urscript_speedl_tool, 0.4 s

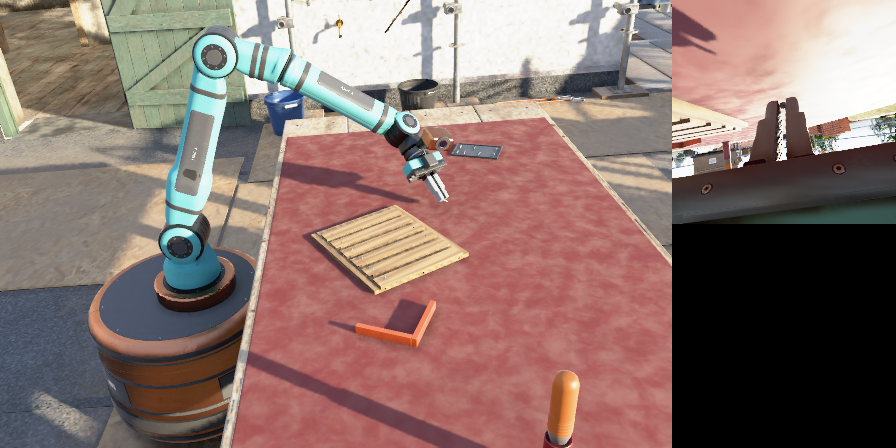R 227 796 1518, 41 65 -64, 84 1 55, 6. Base. Camera 832, -4 49 87, 100 8 0

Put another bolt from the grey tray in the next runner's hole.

speedl(in_tool([-0.028, -0.188, -0.040, -0.29, 0.48, -0.33]), a=5)
rq_move(255)
set_base([0.000, 0.000, 0.000])
